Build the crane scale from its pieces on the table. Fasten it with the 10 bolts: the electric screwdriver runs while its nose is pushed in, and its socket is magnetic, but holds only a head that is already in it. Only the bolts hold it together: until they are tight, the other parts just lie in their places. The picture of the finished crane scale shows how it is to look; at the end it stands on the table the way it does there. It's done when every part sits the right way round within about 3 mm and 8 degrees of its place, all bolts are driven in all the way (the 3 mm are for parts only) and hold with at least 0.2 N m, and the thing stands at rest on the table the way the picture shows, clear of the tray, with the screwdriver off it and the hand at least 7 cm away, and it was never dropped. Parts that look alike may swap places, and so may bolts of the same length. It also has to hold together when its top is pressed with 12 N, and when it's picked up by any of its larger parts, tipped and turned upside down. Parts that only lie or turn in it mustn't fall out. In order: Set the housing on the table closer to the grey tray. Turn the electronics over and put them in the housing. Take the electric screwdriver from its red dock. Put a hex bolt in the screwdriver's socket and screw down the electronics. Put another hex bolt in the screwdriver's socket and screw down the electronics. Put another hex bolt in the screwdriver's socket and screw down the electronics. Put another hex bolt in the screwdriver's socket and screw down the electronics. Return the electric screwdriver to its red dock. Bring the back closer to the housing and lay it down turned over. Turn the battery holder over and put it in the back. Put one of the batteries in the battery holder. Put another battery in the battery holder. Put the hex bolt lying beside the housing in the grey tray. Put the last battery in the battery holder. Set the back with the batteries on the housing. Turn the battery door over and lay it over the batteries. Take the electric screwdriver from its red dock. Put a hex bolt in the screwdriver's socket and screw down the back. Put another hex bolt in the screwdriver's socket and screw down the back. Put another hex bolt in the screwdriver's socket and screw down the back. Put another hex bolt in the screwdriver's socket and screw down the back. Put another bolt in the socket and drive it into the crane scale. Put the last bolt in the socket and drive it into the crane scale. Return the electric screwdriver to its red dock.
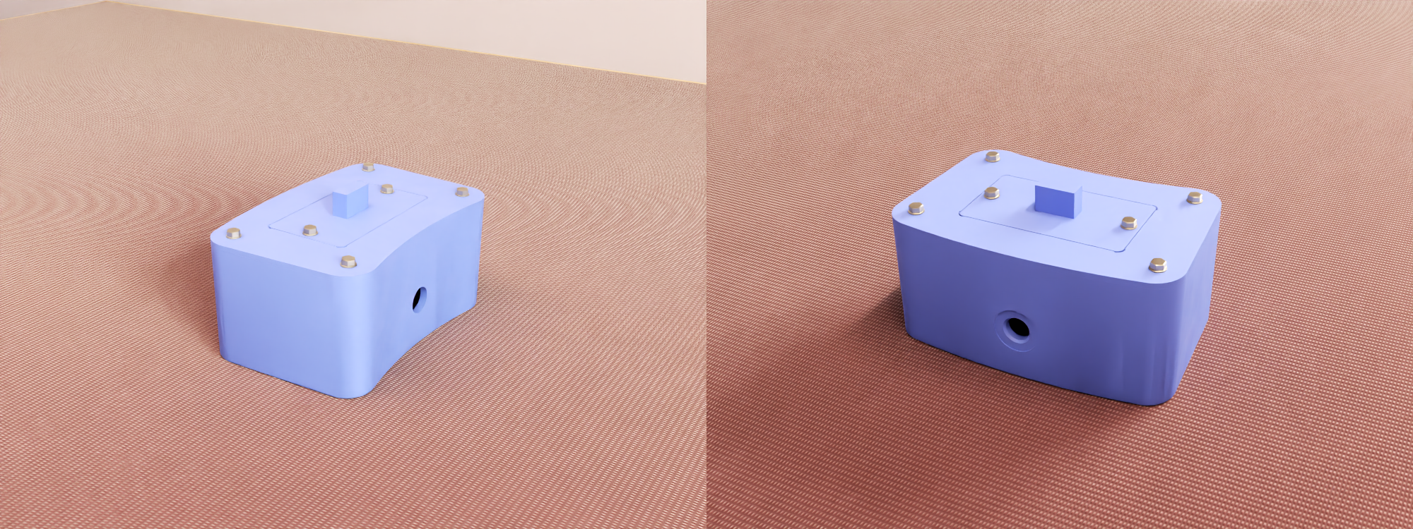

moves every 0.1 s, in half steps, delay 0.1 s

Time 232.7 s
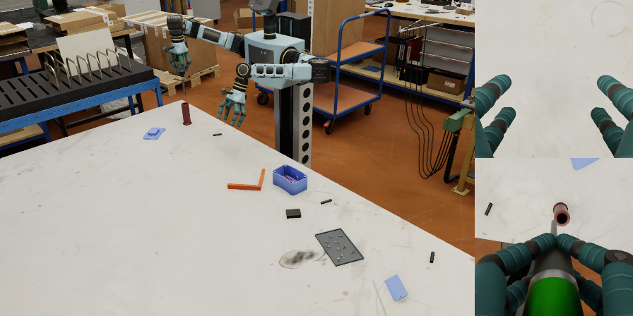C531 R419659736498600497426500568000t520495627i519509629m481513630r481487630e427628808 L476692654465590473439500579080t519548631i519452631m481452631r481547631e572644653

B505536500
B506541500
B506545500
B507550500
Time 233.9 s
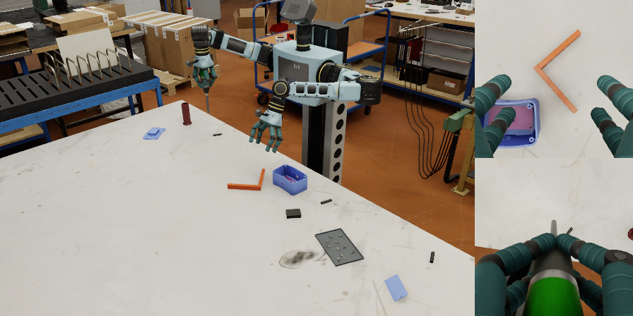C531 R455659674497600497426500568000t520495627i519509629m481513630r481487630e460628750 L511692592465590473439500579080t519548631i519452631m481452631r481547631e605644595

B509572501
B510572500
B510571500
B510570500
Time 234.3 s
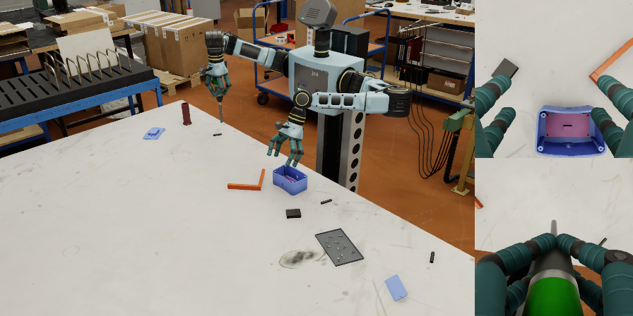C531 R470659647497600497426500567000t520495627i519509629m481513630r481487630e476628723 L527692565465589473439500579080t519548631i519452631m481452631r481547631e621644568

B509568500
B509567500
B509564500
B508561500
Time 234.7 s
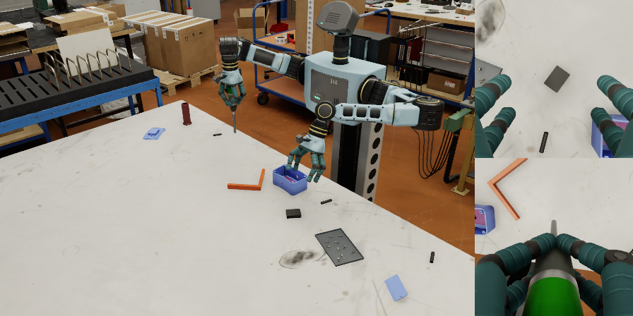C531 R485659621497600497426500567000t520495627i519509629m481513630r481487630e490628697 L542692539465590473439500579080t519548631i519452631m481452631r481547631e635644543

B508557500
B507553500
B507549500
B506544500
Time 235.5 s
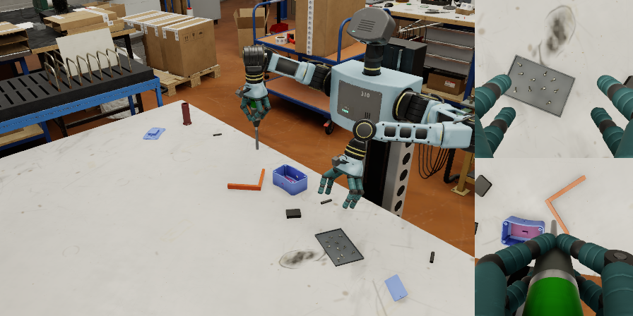C531 R505659586497600497426500567000t520495627i519509629m481513630r481487630e511628661 L562692504465590473439500579080t519548631i519452631m481452631r481547631e656644506

B503517500
B501511500
hold
hold
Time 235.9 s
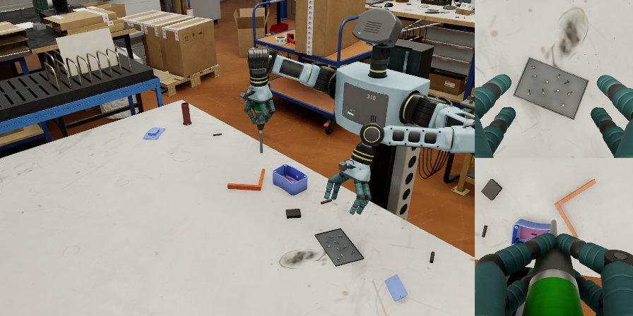C531 R508659581497600497426500567000t520495627i519509629m481513630r481487630e515628654 L565693499465590473439500579080t519548631i519452631m481452631r481547631e660644499

hold
hold
hold
hold
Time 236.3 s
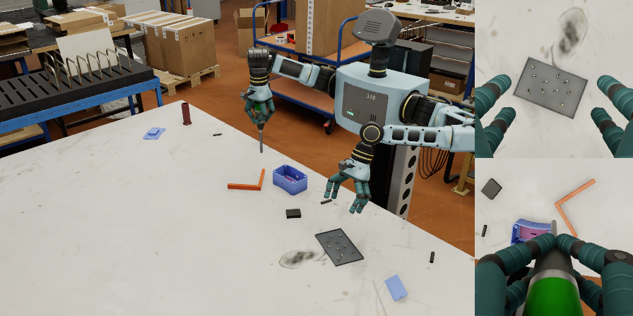C531 R508659581497600497426500567000t520495627i519509629m481513630r481487630e515628654 L565692499465590473439500579080t519548631i519452631m481452631r481547631e660644499

hold
hold
hold
hold
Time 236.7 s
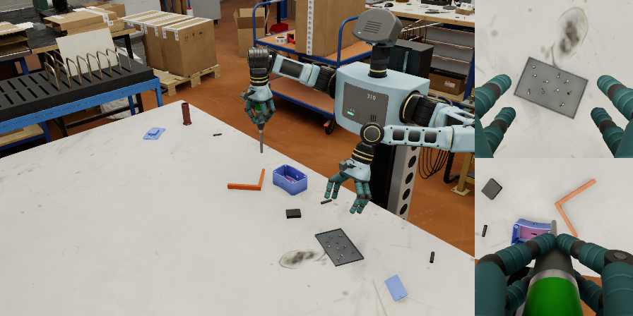C531 R508659581497600497426500567000t520495627i519509629m481513630r481487630e515628654 L565692499465590473439500579080t519548631i519452631m481452631r481547631e660644499

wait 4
R504498503
R513504507
R526510513
R544520523
R559530532
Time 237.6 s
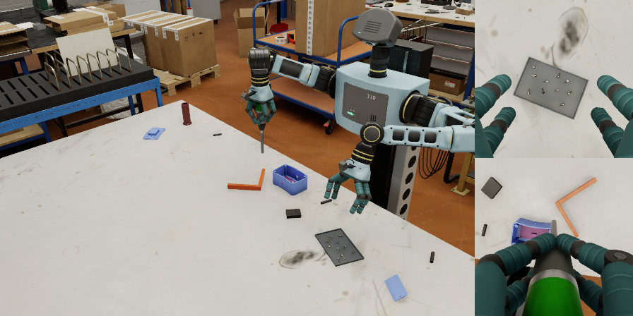C531 R509660582497600497426500567000t520495627i519509629m481513630r481487630e515629655 L565692499465590473439500579080t519548631i519452631m481452631r481547631e660644499

R570536536
R576536537502500498500
R569532532502500498500
R556526525
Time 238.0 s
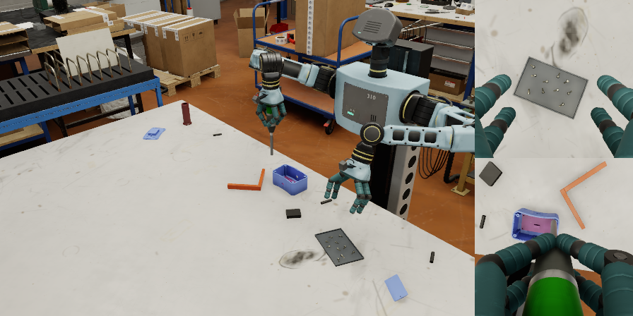C531 R519666587497600497426500567000t520495626i519509629m481513630r481487630e514631661 L565692499465590473439500579080t519548631i519452631m481452631r481547631e660644499

R535516517
R518508510
hold
hold
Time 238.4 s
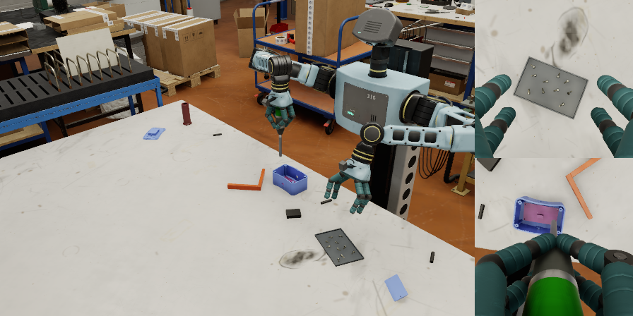C531 R526669590497600498426499567000t520495626i519509629m481512630r481487630e514632663 L565692499465590473439500579080t519548631i519452631m481452631r481547631e660644499

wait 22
Lr500501500
Lt500503501i500497501m500497501r500504500
Lt500509501i500491501m500491501r500510501
Lt500514500i500485500m500485500r500515500
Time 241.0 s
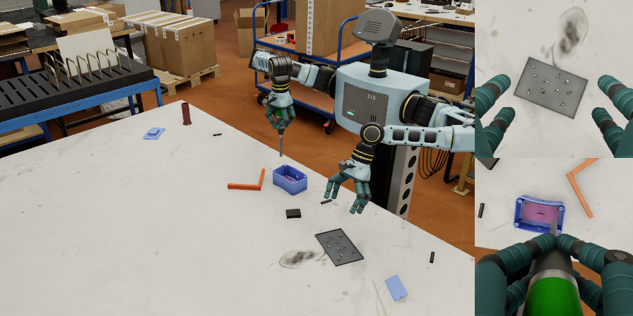C531 R527670590498600498426499567000t520495626i519509629m481512630r481487630e514632663 L565692499465590473439500579083t519550632i519451631m481450631r481549632e660644499

Lt500514499i500485499m500485499r500515499
Li500490499m500490499
hold
hold
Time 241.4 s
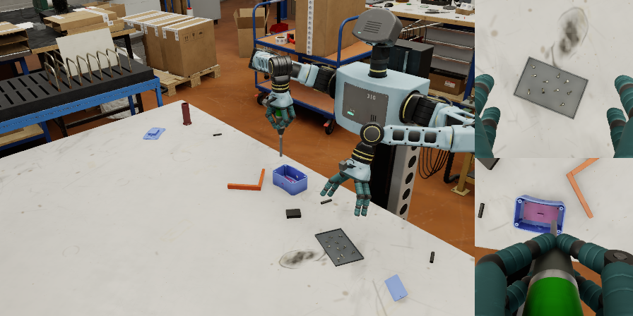C531 R527670590498600498426499567000t520495626i519509629m481512630r481487630e514632663 L565692499465590473439500579112t519566631i519435631m481435631r481565631e660644499

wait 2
L502500502500502500500t500499500
L498508502500516498500r500499500
L493518503501534496500r500500501
L489530502503558493500r500500501
L485540501504576489500t500501500r500501500
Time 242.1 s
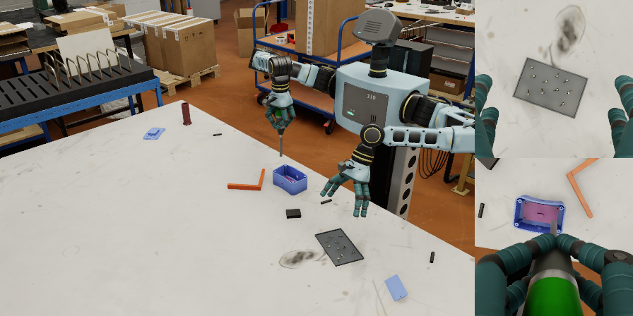C531 R527669590498600498426499567000t520495626i519509629m481512630r481487630e514632663 L564694499464590476445500583112t519565631i519434631m481434631r481566631e660644499

L483546503505588487500
L479548502504594489500
L481548504505596497500
L483550503505596505500
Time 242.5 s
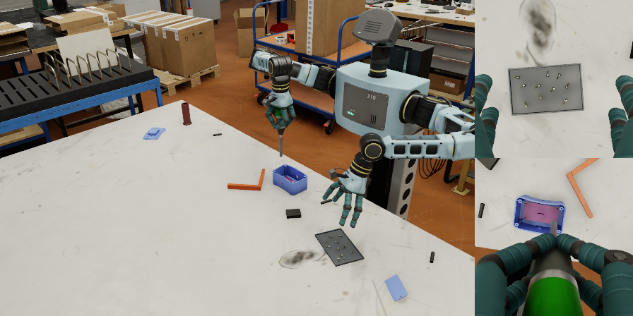C531 R527669590497600498426499567000t520495626i519509629m481512630r481487630e514632663 L562701500464593495487501599112t519566631i519434631m481434631r481566631e659647499

L484550499506596513500e478524496
L482550497505594517500
L484544497505584515500
R502498502 L486538499503570515500
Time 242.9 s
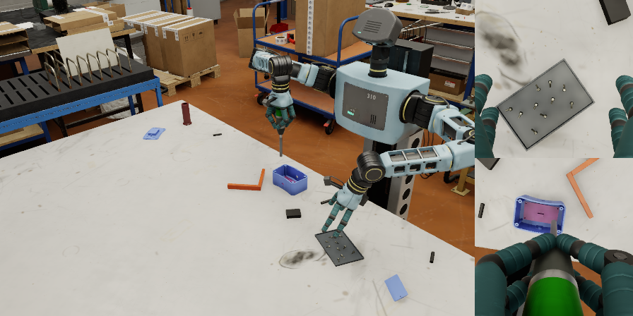C531 R527669590497600498426499567000t520495626i519509629m481512630r481487630e514632663 L559709500464592517539498592112t519566631i519434631m481434631r481566631e655651498

L491524502502548511500
hold
hold
hold
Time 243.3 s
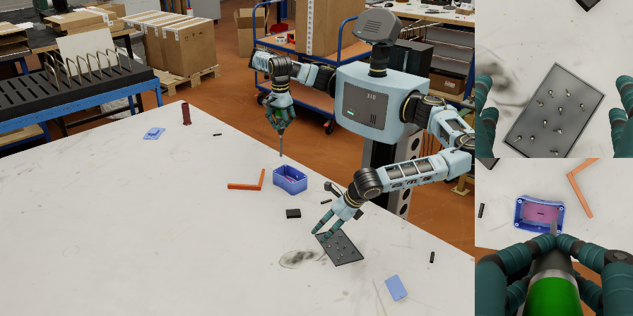C531 R527670590498600498426499567000t520495626i519509629m481512630r481487630e514632663 L557714500466589530566499575112t519566631i519434631m481434631r481566631e651654498

hold
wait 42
Lt500498500i500503500m500503500r500497500
L505500505499494496500t500487500i500513500m500513500r500488500
L511504508496484489500r500488500
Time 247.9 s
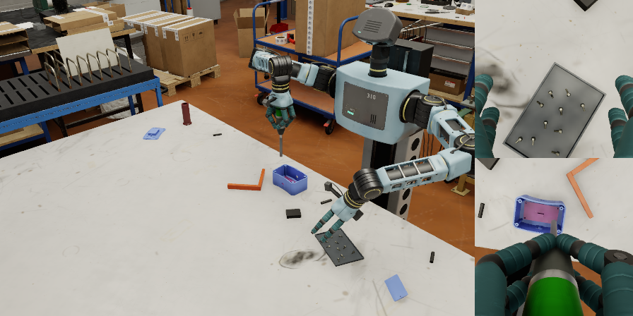C531 R527670590498600498426499567000t520495626i519509629m481512630r481487630e514632663 L557714500466589531567500574112t519565631i519436631m481436631r481565631e651655498

L516508511495476485500t500488500i500512500m500512500r500489500
L520512512493472482500t500489500i500512500m500511500r500489500
L520512510494470480500t500488494i500512495m500512495r500489499
L520512510492470480500t500488490i500512491m500512491r500489495
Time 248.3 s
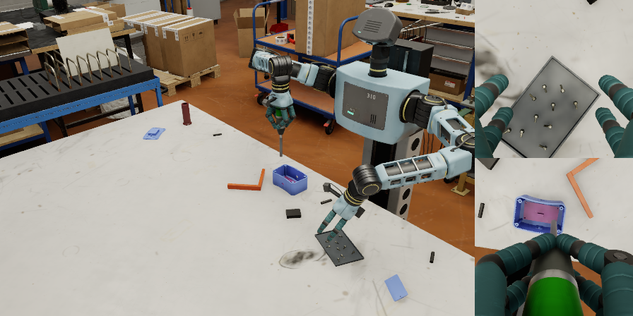C531 R527670590498600498426499567000t520495626i519509629m481512630r481487630e514632663 L559716502470592524557497582080t519548631i519451631m481451631r481550632e651654498

L522512512492470480500t500483482i500517483m500516484r500489488
L520512512492470480500t500486485i500515484m500515484r500484482
L522512510494470480500t500490489i500512487m500512487r500486484
L522514510494470480500t500492494i500508491m500509491r500489488
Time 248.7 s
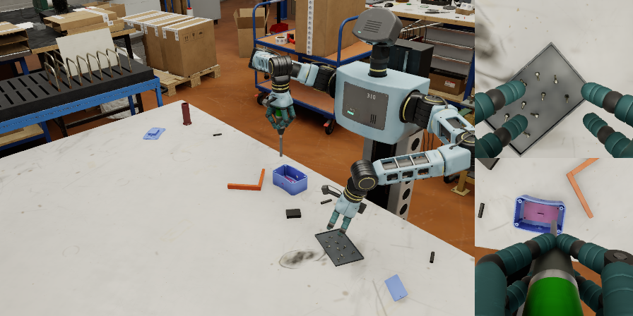C531 R527670590498600498426499567000t520495626i519509629m481512630r481487630e514632663 L562718503477596515542495591042t519528613i519470615m481469616r481534619e652652498

L523516508494470480500t500491497i500508495m500508495r500491493e485488501
L522516510494472480500t500490499i500509498m500509498r500492497
L523516508494472480500t500489499i500511499m500510499r500490498
L520514510494470480500t500495500i500510500m500511500r500489499
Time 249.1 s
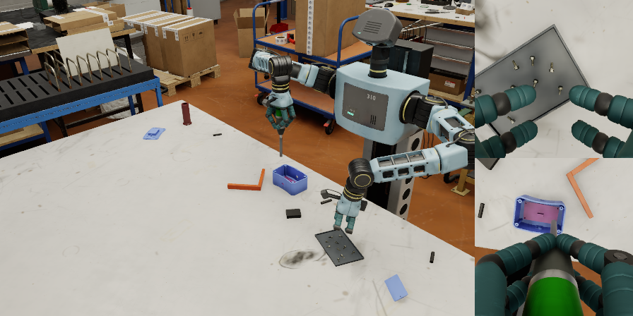C531 R527670590497600498426499567000t520495626i519509629m481512630r481487630e514632663 L566721504484598510527495596025t519519609i519478609m481478609r481524610e650651498

L520512510492470480500t500495500i500505500m500505500r500494499
L522512510492470480500t500498500i500504500m500504500r500495500
L520514510492470480500t500498499i500502499m500502499r500498499
L518516510494470480500t500497497i500506496m500506496r500494496
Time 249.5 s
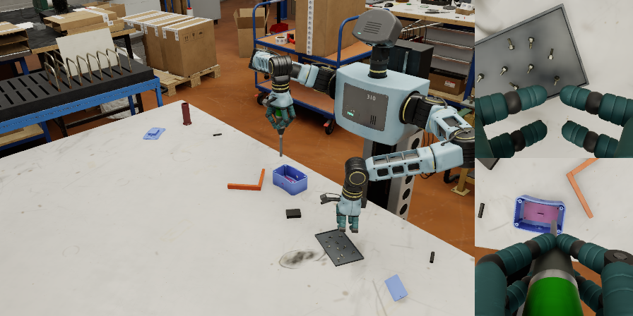C531 R527669590497600498426499567000t520495626i519509629m481512630r481487630e514632663 L569723505495600503508497600008t519512609i519487609m481487609r481514609e648650498

L515522507495476485500t500499500i500501500m500501500r500498500
L513528507496482489500t500500501
L510534502497490493500
L508538502t500501501r500500501
